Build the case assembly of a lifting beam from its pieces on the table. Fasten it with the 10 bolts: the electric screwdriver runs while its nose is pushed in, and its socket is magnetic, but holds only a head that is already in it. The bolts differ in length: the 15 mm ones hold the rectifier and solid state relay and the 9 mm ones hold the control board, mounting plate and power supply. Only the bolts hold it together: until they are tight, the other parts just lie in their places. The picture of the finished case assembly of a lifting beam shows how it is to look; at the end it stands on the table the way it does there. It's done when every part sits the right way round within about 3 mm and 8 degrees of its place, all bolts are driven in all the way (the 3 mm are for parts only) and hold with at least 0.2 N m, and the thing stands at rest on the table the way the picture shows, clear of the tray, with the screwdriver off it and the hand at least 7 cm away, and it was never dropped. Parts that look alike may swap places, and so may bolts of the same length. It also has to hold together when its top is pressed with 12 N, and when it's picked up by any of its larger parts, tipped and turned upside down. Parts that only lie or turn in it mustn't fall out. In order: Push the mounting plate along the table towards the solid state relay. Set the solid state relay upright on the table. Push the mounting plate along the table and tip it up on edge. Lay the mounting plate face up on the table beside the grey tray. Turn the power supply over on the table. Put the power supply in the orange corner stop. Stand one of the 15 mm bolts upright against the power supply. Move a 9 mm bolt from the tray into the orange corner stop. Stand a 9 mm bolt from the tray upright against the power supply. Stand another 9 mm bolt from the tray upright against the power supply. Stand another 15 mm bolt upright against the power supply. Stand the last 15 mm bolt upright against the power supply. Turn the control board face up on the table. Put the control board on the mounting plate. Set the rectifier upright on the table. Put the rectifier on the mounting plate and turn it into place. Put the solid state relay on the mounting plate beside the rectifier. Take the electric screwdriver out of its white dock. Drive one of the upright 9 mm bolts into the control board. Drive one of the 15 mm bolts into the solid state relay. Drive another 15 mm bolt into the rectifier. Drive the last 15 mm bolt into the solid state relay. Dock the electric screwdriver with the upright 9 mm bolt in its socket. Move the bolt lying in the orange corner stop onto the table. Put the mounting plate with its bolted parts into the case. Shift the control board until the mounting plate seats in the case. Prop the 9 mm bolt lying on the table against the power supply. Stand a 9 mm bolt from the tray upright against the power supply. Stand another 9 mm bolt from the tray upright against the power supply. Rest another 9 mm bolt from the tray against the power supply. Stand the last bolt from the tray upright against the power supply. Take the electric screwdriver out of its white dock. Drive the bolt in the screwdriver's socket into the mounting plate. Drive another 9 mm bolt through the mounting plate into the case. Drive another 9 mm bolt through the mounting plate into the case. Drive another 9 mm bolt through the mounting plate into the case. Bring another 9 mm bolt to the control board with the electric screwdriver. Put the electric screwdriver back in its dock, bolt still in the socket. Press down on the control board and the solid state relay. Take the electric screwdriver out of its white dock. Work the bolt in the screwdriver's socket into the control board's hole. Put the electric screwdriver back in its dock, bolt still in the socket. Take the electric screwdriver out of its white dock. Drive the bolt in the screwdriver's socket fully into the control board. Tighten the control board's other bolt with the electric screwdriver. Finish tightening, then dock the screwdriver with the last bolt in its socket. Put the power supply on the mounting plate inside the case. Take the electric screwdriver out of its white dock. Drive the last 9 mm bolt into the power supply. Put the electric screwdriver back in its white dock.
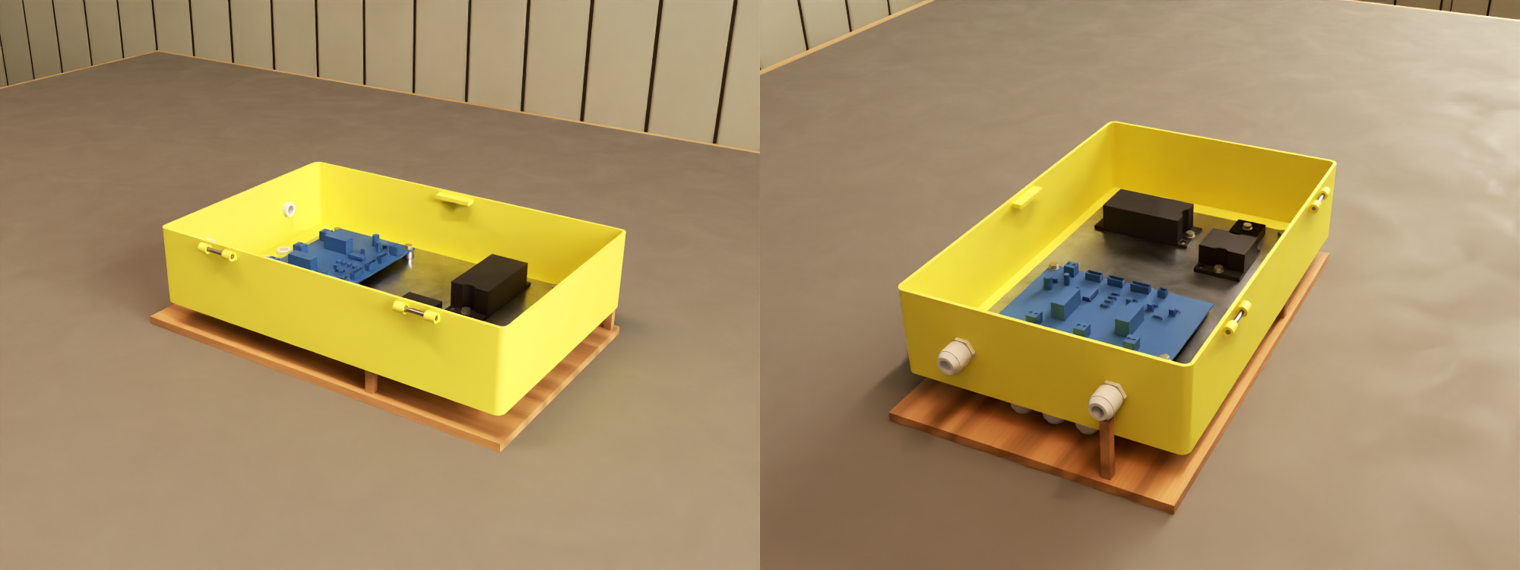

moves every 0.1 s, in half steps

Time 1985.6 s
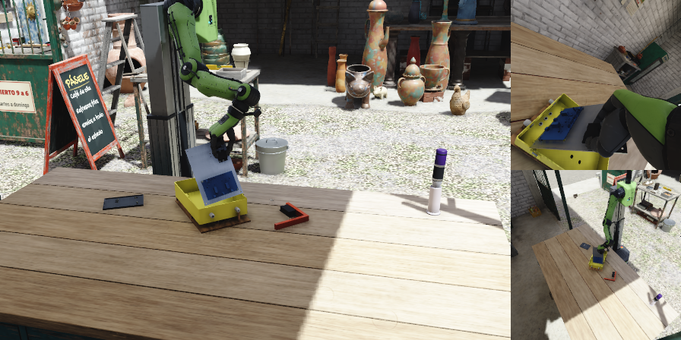C521 R467649681494599511411500455014t516527623i515567626m507545563r490543556e441590741

hold
hold
hold
hold
hold
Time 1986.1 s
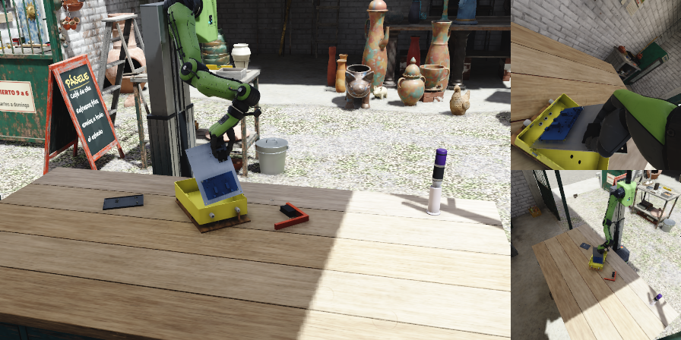C521 R467649681494599511411500455014t516527623i515567626m507545563r490543556e441590741

Rt503536485
hold
hold
hold
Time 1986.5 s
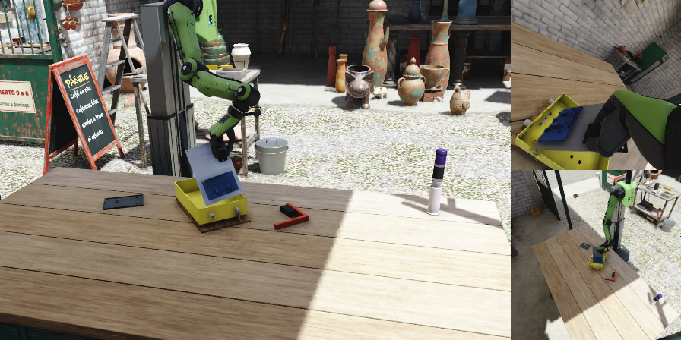C521 R467649681494599511411500455014t515527623i515567626m507545563r490543556e441590741

hold
hold
hold
hold
hold
Rt505536485
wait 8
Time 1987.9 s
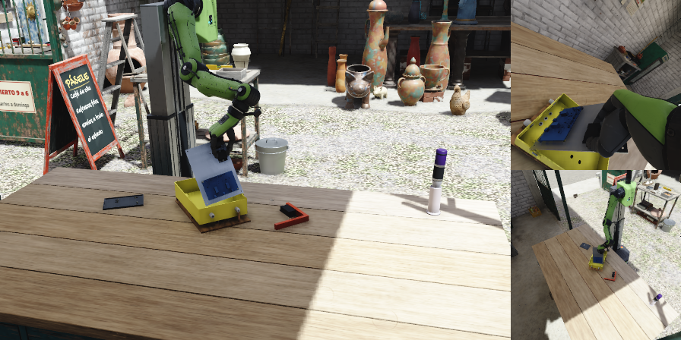C521 R467649681494599511411500455014t515527623i515567626m507545563r490543556e441590741

hold
hold
hold
hold
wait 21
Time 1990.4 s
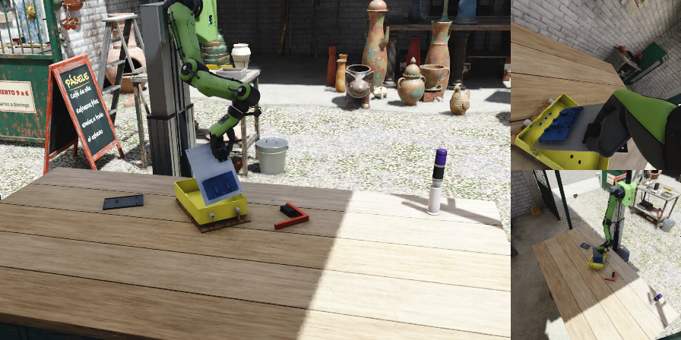C521 R467649681494599511411500455014t515527623i515567626m507545563r490543556e441590741

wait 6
Rt505536484
hold
hold
hold
hold
hold
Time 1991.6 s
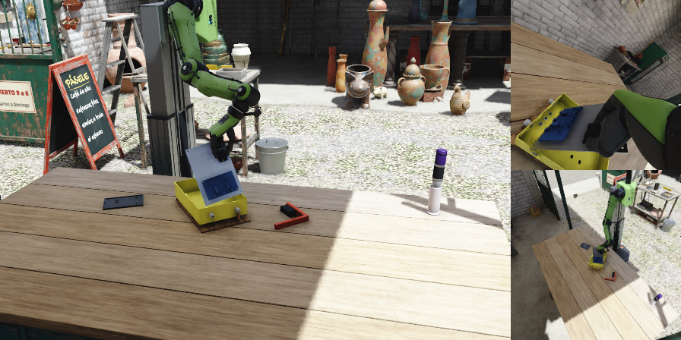C521 R467649681494599511411500455014t515527623i515567626m507545563r490543556e441590741

hold
hold
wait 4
R497494493496506500500
R499494483492514497500
